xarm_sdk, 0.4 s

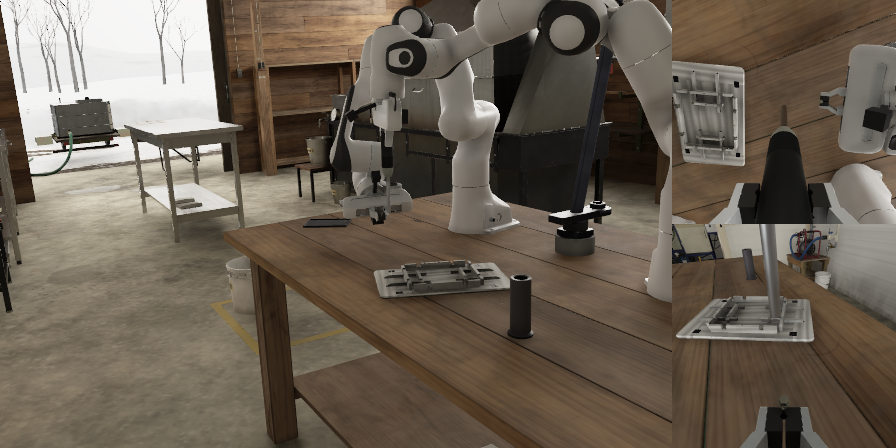R 403 -323 102, 32 90 -28, 94 -34 -3, 2. L 424 -240 322, 6 -2 -100, -34 -94 0, 31. Camera 1281 1202 523, -42 -87 -24, -89 45 -6
right.set_servo_cartesian([403.1, -322.7, 102.3, -173.6, -73.6, 63.8])
right.set_gripper_position(20)
left.set_servo_cartesian([424.4, -239.7, 322.1, -179.9, -3.6, -19.8])
left.set_gripper_position(334)

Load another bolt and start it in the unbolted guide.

right.set_servo_cartesian([417.1, -257.5, 103.7, -179.6, -82.7, 70.1])
right.set_gripper_position(0)
left.set_servo_cartesian([423.6, -240.4, 317.2, -179.8, -3.8, -19.9])
left.set_gripper_position(4)
